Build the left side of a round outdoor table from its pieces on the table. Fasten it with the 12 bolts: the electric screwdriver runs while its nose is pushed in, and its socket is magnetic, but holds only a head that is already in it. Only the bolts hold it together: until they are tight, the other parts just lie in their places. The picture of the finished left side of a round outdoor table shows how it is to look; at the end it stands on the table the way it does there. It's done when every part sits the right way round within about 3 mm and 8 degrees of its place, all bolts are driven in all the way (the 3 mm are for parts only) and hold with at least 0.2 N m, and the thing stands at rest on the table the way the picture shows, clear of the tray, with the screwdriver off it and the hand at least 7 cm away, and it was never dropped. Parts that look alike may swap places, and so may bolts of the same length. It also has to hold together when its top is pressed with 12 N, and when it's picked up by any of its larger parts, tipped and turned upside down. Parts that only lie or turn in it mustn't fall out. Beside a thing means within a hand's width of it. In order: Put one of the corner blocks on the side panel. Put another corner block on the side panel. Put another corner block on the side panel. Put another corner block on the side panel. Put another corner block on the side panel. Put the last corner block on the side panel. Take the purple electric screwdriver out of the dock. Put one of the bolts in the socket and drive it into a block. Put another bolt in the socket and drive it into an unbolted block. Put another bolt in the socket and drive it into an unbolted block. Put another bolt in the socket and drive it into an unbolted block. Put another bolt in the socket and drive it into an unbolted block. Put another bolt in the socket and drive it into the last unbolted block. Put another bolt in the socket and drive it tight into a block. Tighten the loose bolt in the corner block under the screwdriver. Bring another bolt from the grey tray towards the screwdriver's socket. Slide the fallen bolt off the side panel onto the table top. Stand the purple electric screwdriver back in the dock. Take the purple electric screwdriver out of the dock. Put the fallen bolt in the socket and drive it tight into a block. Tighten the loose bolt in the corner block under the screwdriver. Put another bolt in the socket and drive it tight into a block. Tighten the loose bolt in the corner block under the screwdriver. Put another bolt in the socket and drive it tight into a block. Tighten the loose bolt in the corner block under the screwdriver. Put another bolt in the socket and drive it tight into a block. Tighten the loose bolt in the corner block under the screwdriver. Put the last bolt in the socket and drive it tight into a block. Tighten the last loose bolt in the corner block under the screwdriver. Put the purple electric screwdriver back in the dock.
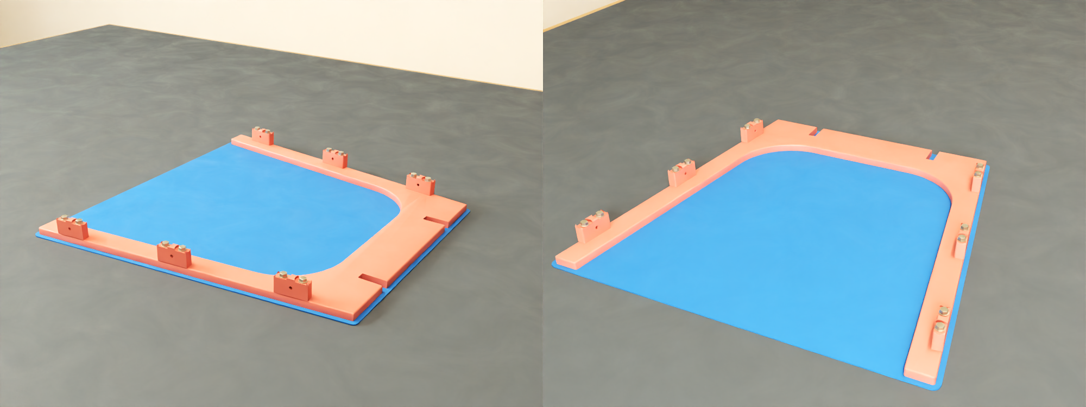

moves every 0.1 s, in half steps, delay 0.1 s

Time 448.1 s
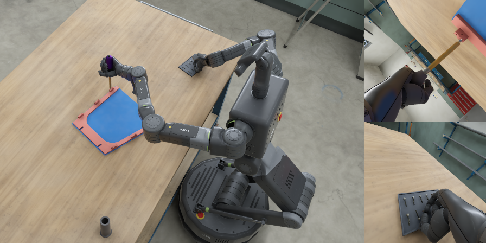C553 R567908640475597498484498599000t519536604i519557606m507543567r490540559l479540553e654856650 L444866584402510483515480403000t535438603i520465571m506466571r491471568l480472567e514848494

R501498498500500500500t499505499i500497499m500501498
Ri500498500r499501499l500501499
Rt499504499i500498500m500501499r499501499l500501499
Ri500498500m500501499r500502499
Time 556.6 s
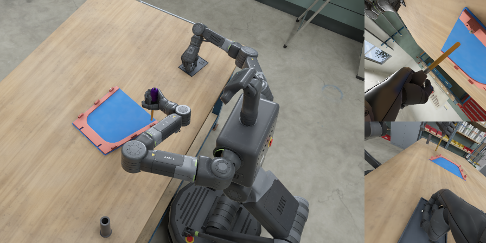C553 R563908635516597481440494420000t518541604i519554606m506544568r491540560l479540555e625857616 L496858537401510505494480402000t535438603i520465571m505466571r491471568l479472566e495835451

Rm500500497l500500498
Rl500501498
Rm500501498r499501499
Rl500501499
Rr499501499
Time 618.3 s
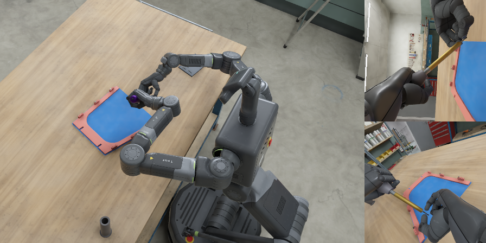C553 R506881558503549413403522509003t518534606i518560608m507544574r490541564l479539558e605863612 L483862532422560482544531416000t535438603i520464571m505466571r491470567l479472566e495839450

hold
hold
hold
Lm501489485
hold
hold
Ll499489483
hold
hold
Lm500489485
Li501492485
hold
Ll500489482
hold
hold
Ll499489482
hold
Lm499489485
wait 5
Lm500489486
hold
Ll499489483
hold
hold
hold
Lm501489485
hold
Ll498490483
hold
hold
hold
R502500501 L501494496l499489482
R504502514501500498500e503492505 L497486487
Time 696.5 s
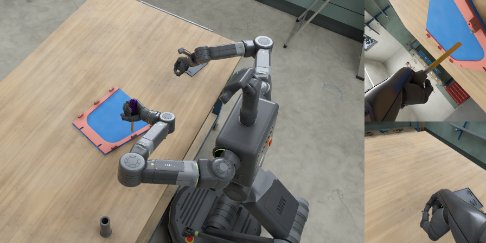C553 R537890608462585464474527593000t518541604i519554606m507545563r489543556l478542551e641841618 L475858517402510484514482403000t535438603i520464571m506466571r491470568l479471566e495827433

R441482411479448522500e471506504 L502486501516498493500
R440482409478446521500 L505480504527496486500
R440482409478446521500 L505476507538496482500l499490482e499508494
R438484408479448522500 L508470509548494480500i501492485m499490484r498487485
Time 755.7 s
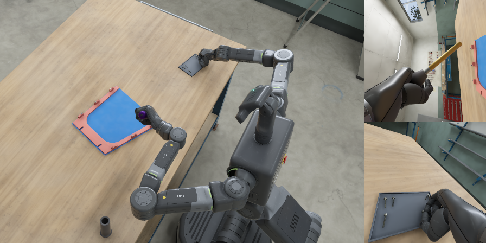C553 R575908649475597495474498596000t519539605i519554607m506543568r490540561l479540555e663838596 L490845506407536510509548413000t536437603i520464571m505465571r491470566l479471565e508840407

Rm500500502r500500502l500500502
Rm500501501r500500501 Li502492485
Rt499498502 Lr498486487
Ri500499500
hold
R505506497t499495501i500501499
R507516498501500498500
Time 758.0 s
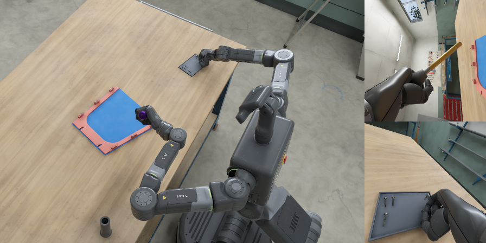C553 R575908649474597496474497596000t519540604i519552606m506544564r490541557l478541552e663838596 L490845506407536510509548413000t536437603i520464571m505465571r491470567l479471565e508840407

hold
Rr499501499
Rr499501499
Rr499502499
hold
Rr500501500
hold
R504512501 Li502493484
R504504501
R503496503
R503488503 Lr498487486
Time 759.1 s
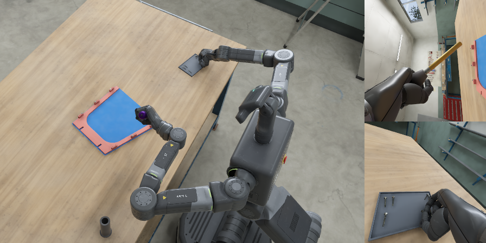C553 R575908649475597495474498596000t519540605i519553606m506545563r490543556l478542551e663838596 L490846506407536510509548413000t536437603i520464571m505465571r491470567l479471565e508840407

R503480500i503486490
R500476497
R500480497
R500490497 Ll499490483
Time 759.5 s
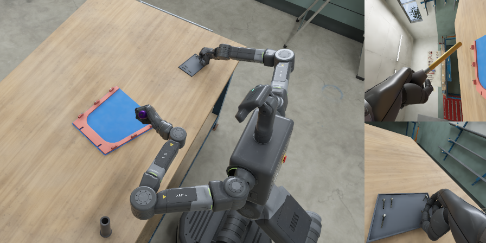C553 R576905650475597496474498596000t519540605i519553607m506545563r490543556l478542551e664838596 L490845507407536510509548412000t536437603i520464571m505465571r491470566l479471565e508840407

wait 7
Ll500489483
hold
R500494497 Lm500490483r498486487
R500482497 Li501493484
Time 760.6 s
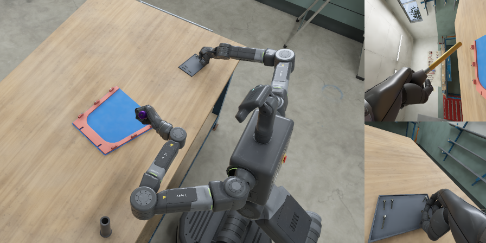C553 R575905650475597496474497596000t519540605i519553607m506545563r490543556l478542551e664838596 L490845507407536510509548413000t536437603i520464571m505465571r491470566l479471565e508840407

R498468493500498500500
R494458479499494502500
R483454460495490503500
R469462433488484506500
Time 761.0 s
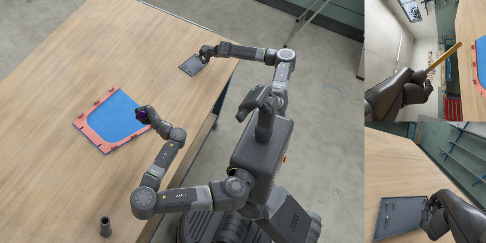C553 R575900648475597495472498596000t519540605i519553607m506545563r490543556l478542551e665837595 L490846507407536510509548413000t536437603i520464571m505466571r491470566l479471565e508840407

R457474413481478508500
R453482405480474509500
R453484405480472509500
R453484405481472508500
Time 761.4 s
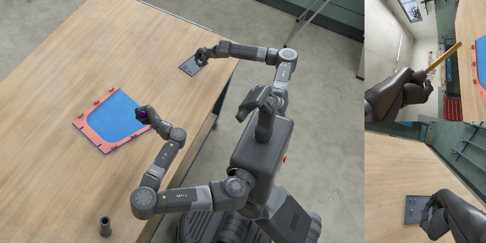C553 R567894633472594481459506591000t519540605i519553607m506545562r490543556l478542551e666836595 L490846506407536510509548413000t536437603i520464571m505466571r491470566l479471565e508840407

R450486403478472508500
R447486400478474508500
R449486401480474509500 Lm501490484
R450484403480474509500
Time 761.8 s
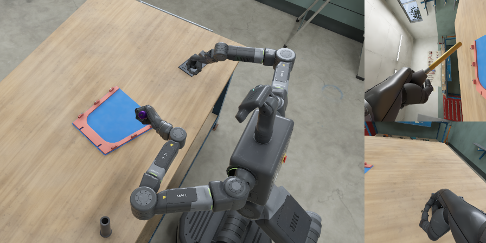C553 R557892613472589463443515580000t519540605i519553607m506545562r490543556l478542551e663837596 L490846506407536510509548413000t536437603i520464571m505466571r491470566l479471565e508840407

R453484405480474509500e467506509
R453484402480474509500 Lm500490484
R453486402481474508500
R452488404481474508500
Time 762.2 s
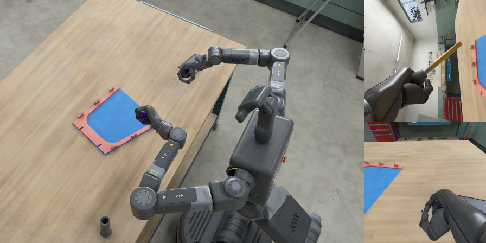C553 R547889593475581447428522566000t519540605i519553607m506545562r490543556l478542551e657839598 L490846507407536510509548413000t536437603i520464571m506466571r491470566l479471565e507840407

R450488403480472509500 Ll499489483
R449486401480472509500 Lr499486487
R448488399480474509500
R449490401480476509500
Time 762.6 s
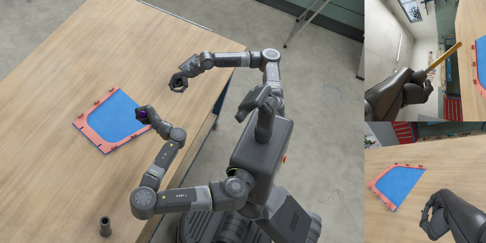C553 R539887576481573434417525551000t519541605i519553607m506545562r490543556l478542551e646843599 L490845507407536510509548413000t536437603i520464571m506466571r491470566l479471565e507840407

R450490403480474509500e431524496
R450486403480474509500
R451484406481474508500
R456486415484478507500
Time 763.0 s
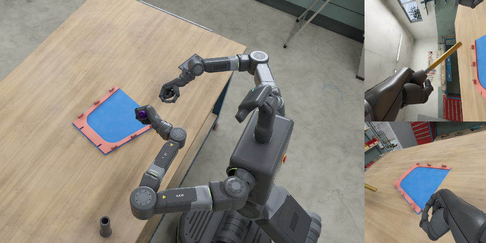C553 R528884554492560421408525529000t519541605i519553607m506545562r490543556l478542551e633848598 L490845507407536510509548413000t536437603i520464571m506466571r491470567l479471565e508839407

R463488428487482507500
R473492444488486506500 L503494497502506504500
R480494458492488504500 L503494497504510508500
R487494471495494503500 L504496498507518513500
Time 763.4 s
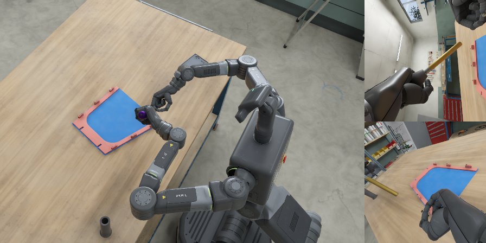C553 R520882539501551414404524513000t519541605i519553607m506545562r490543556l478542551e621854595 L490845507407535511508548413000t536437603i520464571m506466571r491470567l479471565e508840406

R492494481496496502500 L509500505509522518500r498487487
L515520520506520515500
R498498496 L518536532504512511500
L515538535502506504500
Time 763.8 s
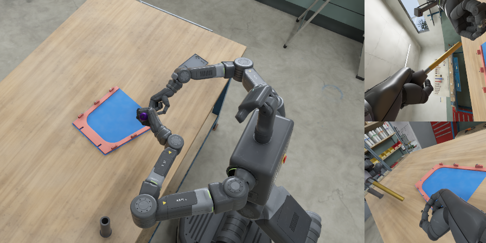C553 R518881535504549413403523509000t519541605i519553607m506545562r490543556l478542551e617855594 L491846508406524524492552415000t536437603i520464571m506466571r491470566l479471565e509844401

R500498497 L510530526
L509516515e498508519
Re497494503 L508508506
L506502502
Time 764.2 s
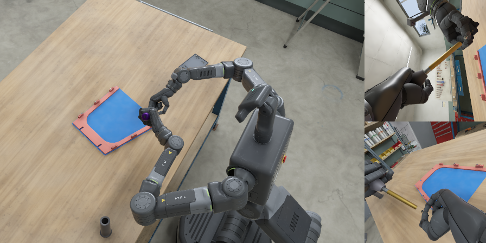C553 R518881535503549413403523509000t519541605i519553607m506545562r490543556l478542551e617856594 L493853514406522526488552416000t536437603i520464571m506466571r491470566l479471565e509849406

Li502493484
L501498498
hold
L503498500
hold
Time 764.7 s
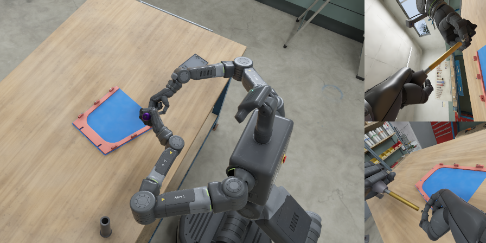C553 R518881535503549413403523509000t519541605i519553607m506545562r490543556l478542551e617855594 L494854515406522526488552416000t536437603i520464571m506466571r491470566l479471565e509849407

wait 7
Ll499489484
R501496498
hold
hold
Li501493484
L497496497498500496500
L489498501493500487500
L483498502492500481500
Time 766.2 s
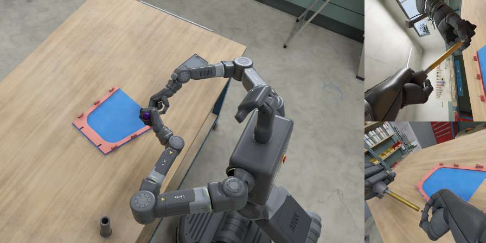C553 R518881535503549413403523509000t519541605i519553607m506545562r490543556l478542551e617855594 L494854515406522526489552415000t536437603i520464571m506466571r491470566l479471565e509849407

hold
L498498499498498493500m500490484
R501500498 L504500501
L506500502
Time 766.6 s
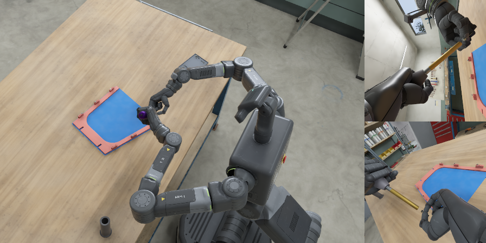C553 R518881535503549413403523509000t519541605i519553607m506545562r490543556l478542551e617855594 L492855516408531525493550414000t536437603i520464571m506466571r491470566l479471565e508847407

R501498498 L503502503500500500500
L503500503
L503500503l500489483
L504502501
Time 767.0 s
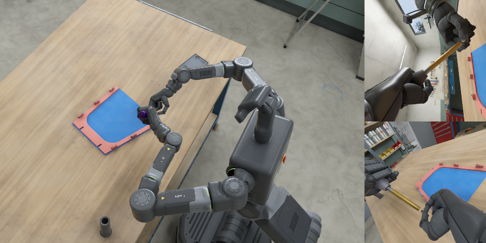C553 R518881535503549413403523509000t519541605i519553607m506545562r490543556l478542551e617855594 L492855516408531525493550413000t536437603i520464571m505466571r491470566l479471565e508848408

L504502501
L504502501m500490485
L503500503
L502500501
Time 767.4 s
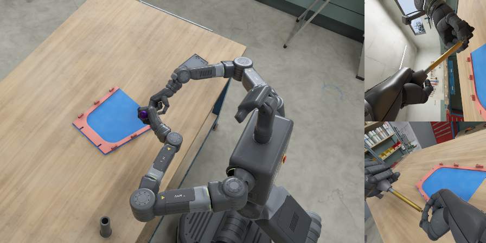C553 R518881535503549413403523509000t519541605i519553607m506545562r490543556l478542551e617855594 L492856517408531525493550414000t536437603i520464571m505466571r491470566l479471565e508848409

Lr499487486
L500498497
Ll499490483
hold
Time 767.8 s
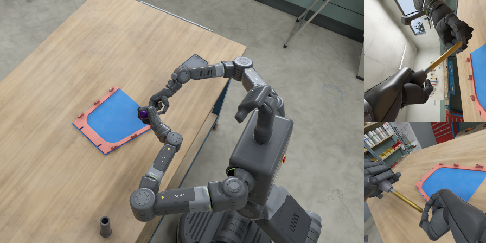C553 R518881535503549413403523509000t519541605i519553607m506545562r490543556l478542551e617855594 L492857518408531525493550414000t536437603i520464571m505465571r491470566l479471565e508849409

hold
L503498497
hold
L504498498
L506496499
L506496499499500502500r498486487
hold
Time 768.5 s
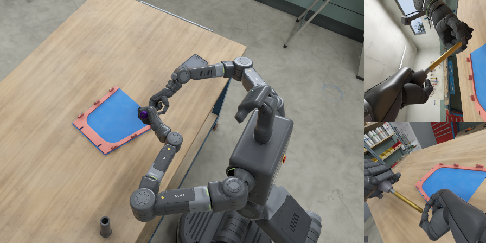C553 R518881535503549413403523509000t519541605i519553607m506545562r490543556l478542551e617855594 L493857517408531525494550414000t536437603i520464571m505465571r491470566l479472565e508849409

L503496500
L500496500i502493484e499492502
Lm500490484
L500496500
